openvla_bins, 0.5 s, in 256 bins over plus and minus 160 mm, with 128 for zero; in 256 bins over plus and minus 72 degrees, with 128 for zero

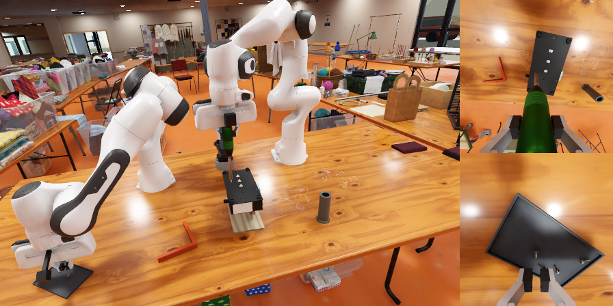R -506 347 782, 8 90 43, -97 16 -17, 9. L -8 -62 846, 7 90 44, 94 -20 26, 35. Camera 651, -7 -90 -43

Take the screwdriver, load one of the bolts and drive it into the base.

128 128 128 128 128 128 30 128 132 130 128 128 128 81
